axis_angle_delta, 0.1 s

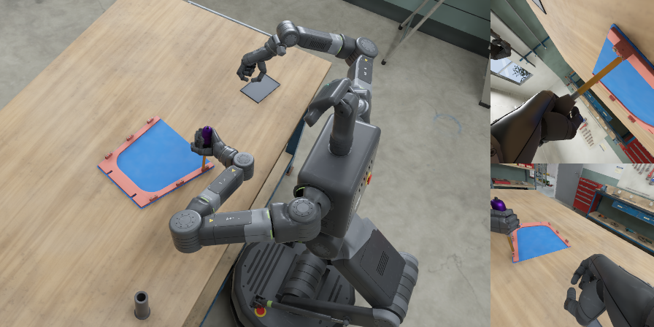R 449 -277 192, -12 33 -94, 94 35 0, 0, tips 18 36 107, 18 58 108, 6 43 74, -10 40 66, -22 39 59. L 516 56 162, 93 36 -9, -34 93 14, 0, tips 35 -63 103, 20 -36 71, 5 -34 71, -9 -30 66, -21 -29 65. Base. Camera 1 1078 1631, 17 -57 -80, -89 -43 12

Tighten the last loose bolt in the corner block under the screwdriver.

right position: 0.0 0.0 0.0; thumb: 0.0 0.0 -0.1; index: 0.0 0.0 0.0; middle: 0.0 0.0 0.0; ring: 0.0 0.0 0.0; little: 0.0 0.0 0.0
left position: 0.0 0.1 -0.3; rotation: 0.97 -0.22 0.04 0.3; thumb: -0.1 -0.2 -0.1; index: 0.1 -0.8 -1.4; middle: 0.0 -0.9 -1.4; ring: -0.1 -1.2 -1.1; little: -0.1 -1.0 -1.8
base: 0.0 0.0 0.0
